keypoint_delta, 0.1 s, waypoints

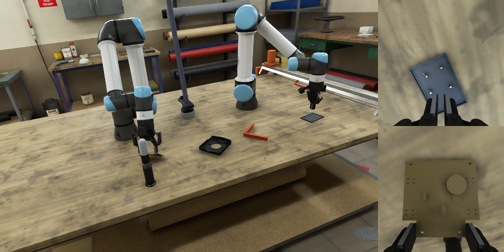R -249 598 976, -3 95 -30, 100 0 -10, 65. L 677 599 1338, -1 100 1, -8 -1 100, 8. Camera 684, -4 45 89, 100 9 0

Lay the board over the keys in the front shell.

R541500509508493482488507522 L500498498500500504500500495
